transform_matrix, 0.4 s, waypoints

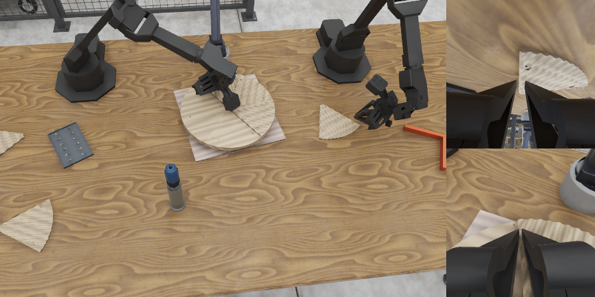R 161 -59 813, -54 -35 -77, -55 83 1, 3. L 340 428 806, -46 -43 -77, 69 -73 0, 10. Camera 1031 -111 1744, -54 8 -84, 11 99 2
right matrix: -0.637 -0.553 -0.537 0.161 -0.432 0.833 -0.346 -0.059 0.639 0.011 -0.769 0.813; gripper: 0.003
left matrix: 0.562 0.686 -0.462 0.340 0.531 -0.727 -0.435 0.428 -0.634 -0.001 -0.773 0.806; gripper: 0.010

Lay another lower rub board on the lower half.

right matrix: -0.637 -0.553 -0.537 0.162 -0.430 0.833 -0.347 -0.060 0.639 0.010 -0.769 0.813; gripper: 0.018
left matrix: 0.563 0.686 -0.461 0.341 0.531 -0.727 -0.435 0.428 -0.634 0.000 -0.774 0.806
